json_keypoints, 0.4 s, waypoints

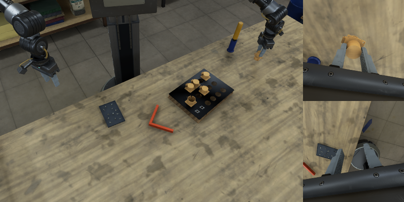R 510 -379 267, 0 0 -100, -64 -77 0, 47. L 304 816 87, 1 0 -100, 99 -12 0, 32. Base. Camera 1264 -92 1047, -58 13 -80, 19 98 3
{"right": {"points": [510.2, -379.4, 386.9, 531.7, -353.5, 266.9, 488.8, -404.8, 266.8]}, "left": {"points": [303.6, 816.0, 206.6, 330.1, 813.2, 86.8, 278.3, 819.6, 86.5]}, "base": [0.0, 0.0, 0.000]}

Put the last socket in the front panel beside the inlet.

{"right": {"points": [509.9, -379.8, 386.8, 531.6, -353.9, 266.9, 488.7, -405.1, 266.7]}, "left": {"points": [303.2, 816.3, 247.6, 313.5, 815.2, 127.7, 293.7, 817.7, 127.6]}}
